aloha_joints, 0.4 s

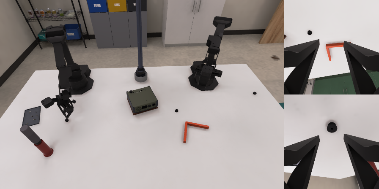R joints 13 -2 131 -26 44 80, 383 -459 52, 24 -26 -94, 75 66 1, 40. L joints 26 -26 123 0 68 -1, 304 349 187, 23 -11 -97, 45 89 0, 40. Camera 974 6 810, -70 0 -71, 2 100 -2
[0.459, -0.452, 2.155, 0.001, 1.180, -0.013, 0.60, 0.228, -0.038, 2.284, -0.456, 0.769, 1.393, 0.61]

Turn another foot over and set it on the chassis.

[0.459, -0.452, 2.155, 0.001, 1.180, -0.013, 0.60, 0.224, -0.029, 2.290, -0.462, 0.756, 1.397, 0.61]
